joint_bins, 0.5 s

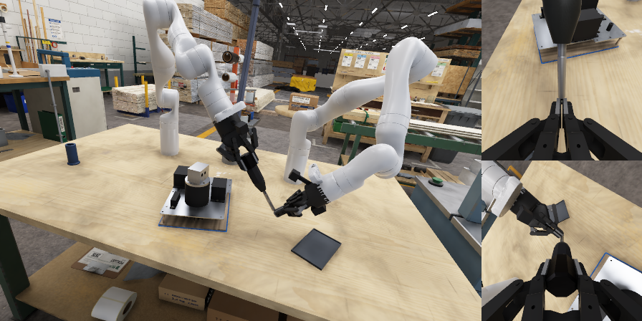R joints 28 39 -20 79 -21 42 14, 470 189 227, -1 58 -82, 67 -60 -43, 34. L joints -48 52 -32 103 -22 51 129, 470 317 85, 0 -72 -70, -100 0 0, 2. Camera 1110 328 501, -89 -22 -39, -28 95 10

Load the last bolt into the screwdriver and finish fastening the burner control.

127 127 128 128 128 128 128 72 128 128 128 128 128 129 128 50
